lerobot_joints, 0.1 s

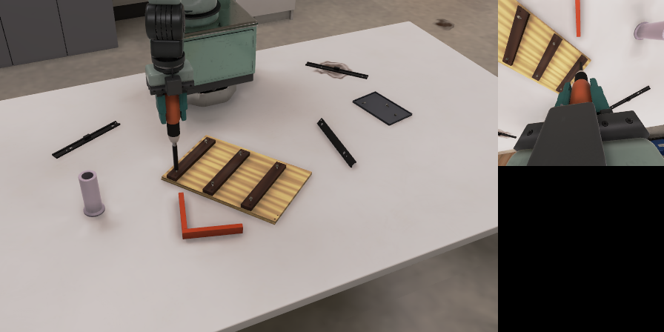R joints 28 31 2 121 -2 29 -18, 364 -210 184, 0 0 -100, -10 -99 0, 35. Camera 1382 -508 884, -70 34 -63, 42 91 2
{"j1.pos": 28.0, "j2.pos": 30.9, "j3.pos": 2.1, "j4.pos": 120.7, "j5.pos": -2.4, "j6.pos": 28.7, "j7.pos": -18.2, "grip.pos": 37}

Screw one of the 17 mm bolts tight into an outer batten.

{"j1.pos": 28.1, "j2.pos": 30.8, "j3.pos": 2.2, "j4.pos": 120.7, "j5.pos": -2.4, "j6.pos": 28.9, "j7.pos": -18.3, "grip.pos": 0}
